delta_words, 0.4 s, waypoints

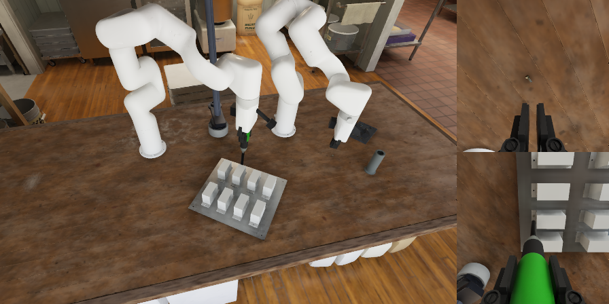R 63 635 719, -1 100 1, -42 1 -91, 34. L 470 774 821, -5 100 2, -31 0 -95, 8. Camera 1624, 0 71 70, 100 0 0

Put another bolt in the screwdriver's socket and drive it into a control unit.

R up 1 close 34 L right 1 down 10 ccw 27 open 1
